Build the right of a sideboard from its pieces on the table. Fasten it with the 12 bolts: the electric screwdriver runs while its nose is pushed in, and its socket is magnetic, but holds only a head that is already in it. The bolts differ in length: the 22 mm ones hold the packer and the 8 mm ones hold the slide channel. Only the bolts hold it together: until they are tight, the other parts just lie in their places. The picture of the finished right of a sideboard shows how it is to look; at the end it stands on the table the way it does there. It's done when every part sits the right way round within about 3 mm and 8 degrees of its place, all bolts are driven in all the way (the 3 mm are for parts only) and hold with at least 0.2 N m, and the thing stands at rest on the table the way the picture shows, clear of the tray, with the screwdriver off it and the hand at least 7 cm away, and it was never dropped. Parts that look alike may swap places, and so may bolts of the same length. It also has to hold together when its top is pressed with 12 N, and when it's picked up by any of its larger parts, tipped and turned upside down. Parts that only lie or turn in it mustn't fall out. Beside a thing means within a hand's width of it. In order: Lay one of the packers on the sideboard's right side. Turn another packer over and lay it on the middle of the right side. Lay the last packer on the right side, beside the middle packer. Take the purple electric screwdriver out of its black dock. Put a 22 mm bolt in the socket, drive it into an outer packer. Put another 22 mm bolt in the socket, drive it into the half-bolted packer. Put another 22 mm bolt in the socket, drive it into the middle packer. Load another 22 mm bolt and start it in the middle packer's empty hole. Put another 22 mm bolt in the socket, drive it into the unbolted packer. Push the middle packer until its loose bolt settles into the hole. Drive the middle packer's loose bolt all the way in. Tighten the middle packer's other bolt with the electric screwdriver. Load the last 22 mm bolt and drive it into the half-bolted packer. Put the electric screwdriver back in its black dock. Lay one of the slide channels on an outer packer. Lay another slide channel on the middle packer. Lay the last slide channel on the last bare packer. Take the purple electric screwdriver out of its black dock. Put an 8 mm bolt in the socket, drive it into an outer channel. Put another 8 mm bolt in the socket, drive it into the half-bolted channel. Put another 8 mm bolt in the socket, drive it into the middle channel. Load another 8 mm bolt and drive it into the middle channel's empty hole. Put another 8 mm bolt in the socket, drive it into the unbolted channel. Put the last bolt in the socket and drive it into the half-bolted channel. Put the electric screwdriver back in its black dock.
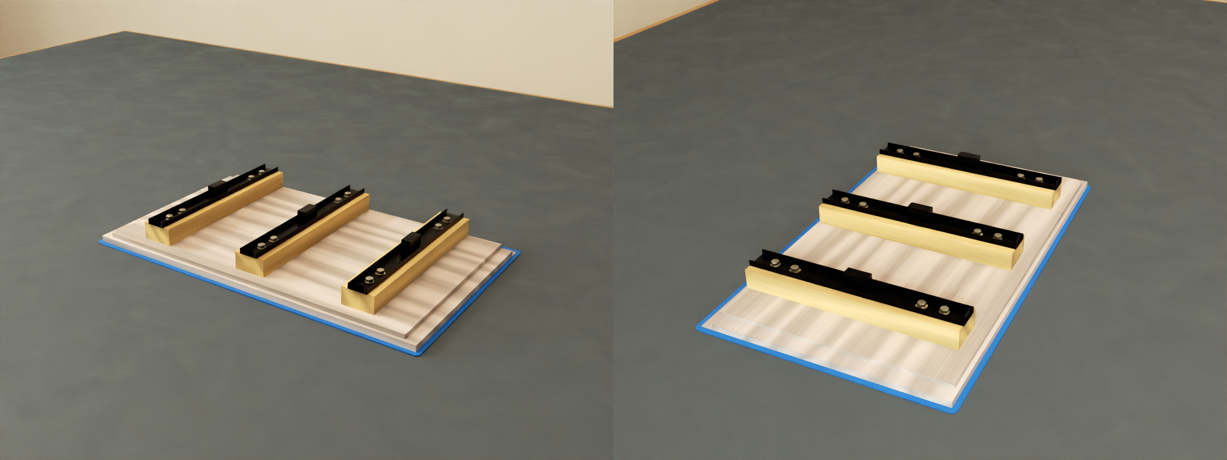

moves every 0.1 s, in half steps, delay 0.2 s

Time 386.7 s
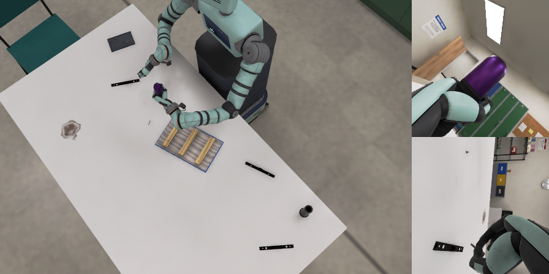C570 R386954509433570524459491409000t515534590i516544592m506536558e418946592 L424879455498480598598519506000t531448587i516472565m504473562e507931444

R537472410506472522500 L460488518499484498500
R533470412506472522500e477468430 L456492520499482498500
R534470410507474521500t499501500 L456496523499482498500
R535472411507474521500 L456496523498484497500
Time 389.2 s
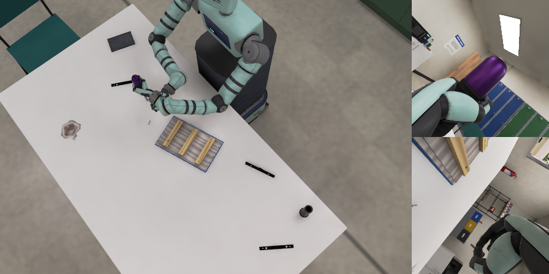C570 R405937453405529487514501401000t514534591i516544592m506536558e411927548 L398877463473481594594515530000t531448587i516472565m504473562e493928452

hold
Lm501490482
hold
hold
hold
hold
Lt498489494
hold
hold
Lt498489493
Lm500490482
Li502490476
hold
hold
hold
hold
hold
hold
hold
hold
hold
hold
hold
hold
Li501490476
hold
hold
hold
hold
Lm501490482
hold
hold
hold
hold
hold
hold
hold
hold
hold
hold
hold
hold
hold
hold
hold
hold
Rt500502499
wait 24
Lm500490483
hold
hold
hold
hold
hold
hold
hold
hold
L502504503500502500500
L502528508501508497500
L503548510501514497500e504506502
L503550510501514497500e507502496
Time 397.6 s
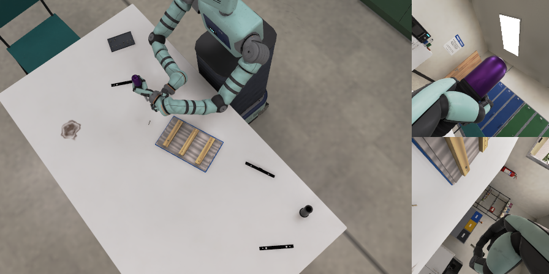C570 R405937453405529487514501401000t514534591i516544592m506536558e411927548 L398878463475480595595514528000t531448587i516472565m504473562e494929453

L505542509499510498500m501490482
L506530506497506499500
L504518502
hold
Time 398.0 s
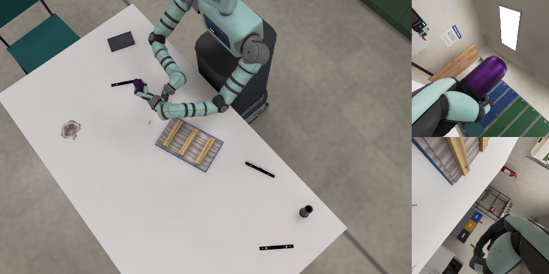C570 R405937453405529487514501401000t514534591i516544592m506536558e411927548 L399889465483479596597513520000t531448587i516472565m505473562e495931453

L501498502499500498500
L502496503
hold
hold
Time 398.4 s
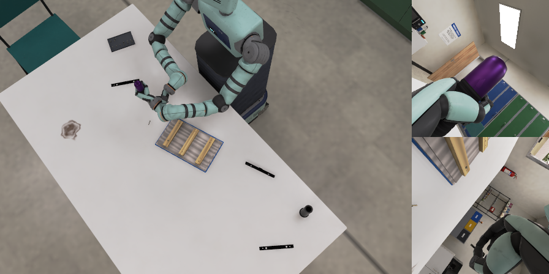C570 R405937453405529487514501401000t514534591i516544592m506536558e411927548 L399891465483479596597512520000t531448587i516472565m505473562e495931453

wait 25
L503496501
hold
L504496502
L504496502
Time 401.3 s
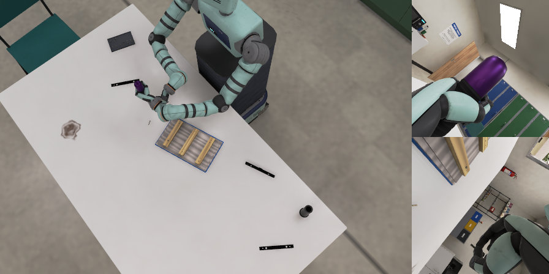C570 R405937453405529487514501401000t514534591i516544592m506536558e411927548 L399892465483479596597512520000t531448587i516472565m505473562e496931453

hold
hold
hold
Ri500499500
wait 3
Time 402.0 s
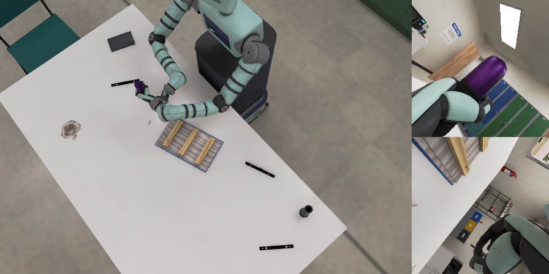C570 R405937453405529487514501401000t514534591i516544592m506536558e411927548 L399892465483479596597512520000t531448587i516472565m505473562e496931453

hold
hold
hold
hold
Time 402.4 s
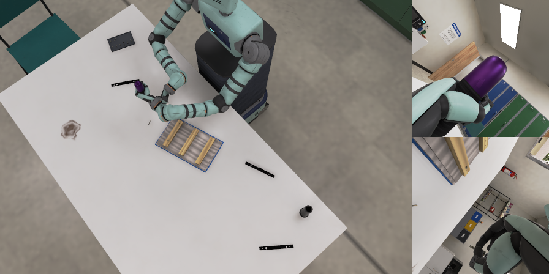C570 R405937453405529487514501401000t514534591i516544592m506536558e411927548 L399892465483479596597512520000t531448587i516472565m505473562e496931453

hold
Ri500498499
hold
Lm500490482
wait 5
L502496503
L500500504
L499504507
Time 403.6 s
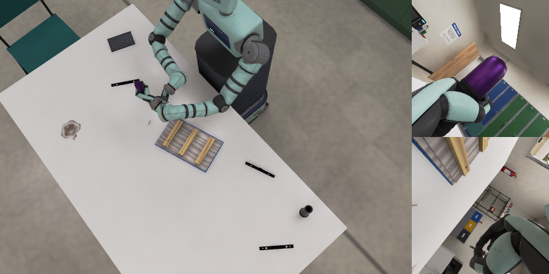C570 R405937453405529487514501401000t514534591i516544592m506536558e411927548 L399892465483479596597512520000t531448587i516472565m504473562e496931453

L501502506
hold
L504498502
hold
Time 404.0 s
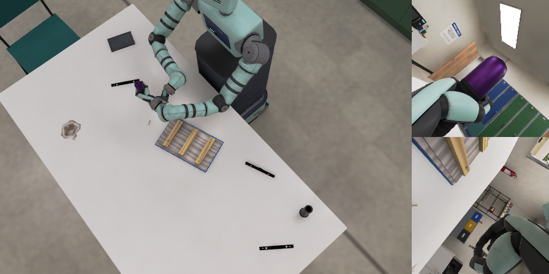C570 R405937453405529487514501401000t514534591i516544592m506536558e411927548 L399893465483479596597512520000t531448587i516472565m504473562e496932454

L501492502
L501488502
L502484503m501490483
L502482503
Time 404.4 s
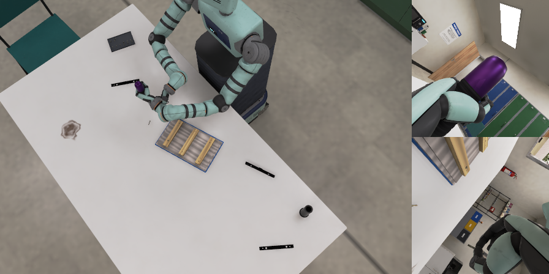C570 R405937453405529487514501401000t514534591i516544592m506536558e411927548 L399893465483479596597512520000t531448587i516472565m504473562e496931454

L502478503
L501474502
L499474503
L500476504
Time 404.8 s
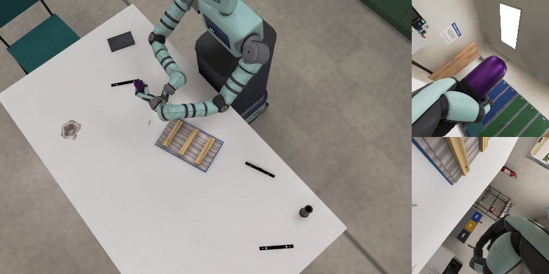C570 R405937453405529487514501401000t514534591i516544592m506536558e411927548 L399889465483479596597512520000t531448587i516472565m505473562e495930452

L500480504
L500484504
hold
Lm501490482
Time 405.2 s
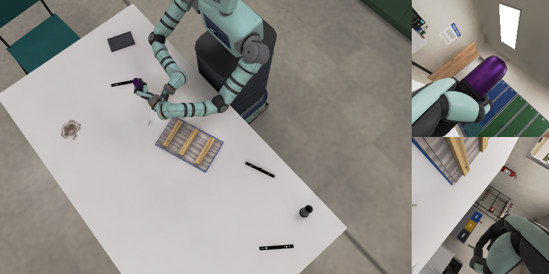C570 R405937453405529487514501401000t514534591i516544592m506536558e411927548 L398886465483479596597512519000t531448587i516472565m505473562e494928452

L503494501
hold
hold
L502496503
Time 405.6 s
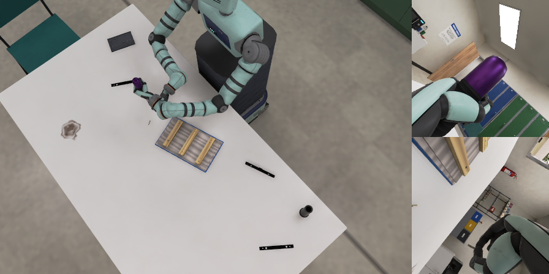C570 R405937453405529487514501401000t514534591i516544592m506536558e411927548 L398885465483479596597512520000t531448587i516472565m505473562e494928451

hold
hold
hold
hold
hold
hold
Lm500490482
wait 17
Lt497489493m501490482
hold
hold
Li502490476
hold
hold
hold
hold
hold
hold
hold
hold
hold
Lt498489493
hold
hold
hold
Ri501498498 Li501490477
hold
hold
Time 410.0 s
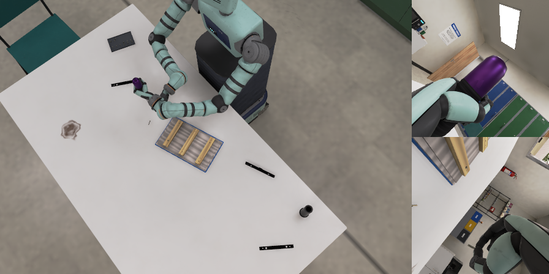C570 R405937453405529487514501401000t514534591i516544592m506536558e411927548 L398885465483479596597512520000t531448587i517472565m505473562e494928451

hold
hold
hold
hold
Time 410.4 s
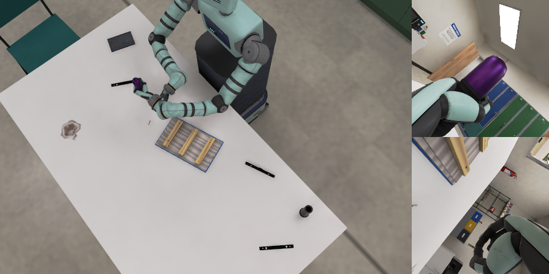C570 R405937453405529487514501401000t514534591i516544592m506536559e411927548 L398885465483479596597512520000t531448587i516472565m505473562e494928451

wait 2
L503496501
L507502487506492503500
L510510476513484507500
L511514478512486505500
L508514486508490502500e515516506
L505512497
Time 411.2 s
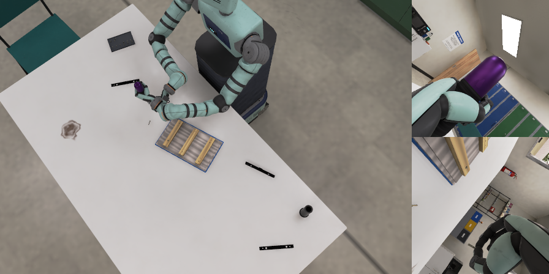C570 R405937453405529487514501401000t514534591i516544592m506536559e411927548 L399887460476471593595513529000t531448587i516472565m505473562e497933454

L504512502e505502497
Lm500490482
hold
hold
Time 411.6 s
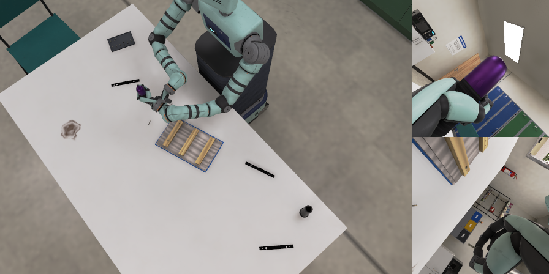C570 R405937453405529487514501401000t514534591i516544592m506536559e411927548 L400891459474469592594513531000t531448587i516472565m505473562e499934454

L502496503
hold
hold
Rt501501500
Ri500498499
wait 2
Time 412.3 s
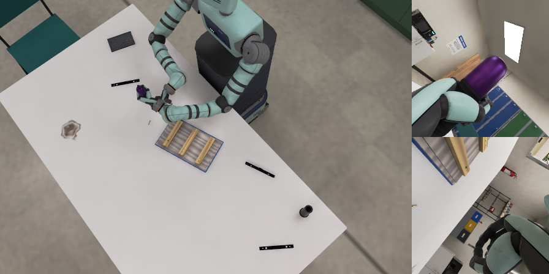C570 R405937453405529487514501401000t515534591i516544592m506536559e411927548 L400891459474469592594513531000t531448587i516472565m504473562e499934454

Rt500502499
hold
hold
hold
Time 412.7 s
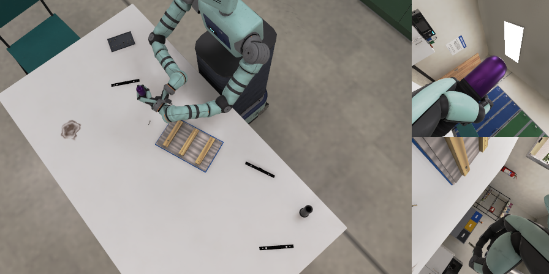C570 R405937453405529487514501401000t515533591i516544592m506536559e411927548 L400891459474469592594513531000t531448587i516472565m504473562e499934454

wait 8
Lm501490483
hold
hold
hold
hold
hold
hold
L500498504
L500500504
L500498504m501490482
hold
